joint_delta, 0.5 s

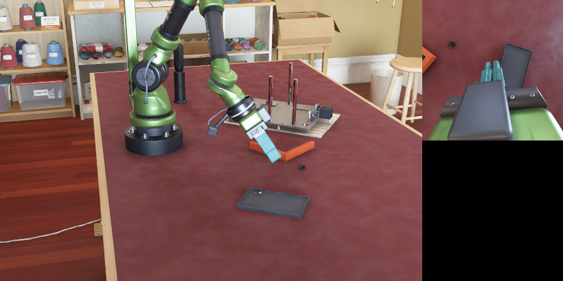R joints 25 26 -47 125 -83 -46 62, 246 -356 89, 52 -24 -82, -16 -97 19, 6. Camera -162 -1522 617, 20 91 -37, 98 -22 -1

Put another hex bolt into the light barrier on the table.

R211567372389109490784501
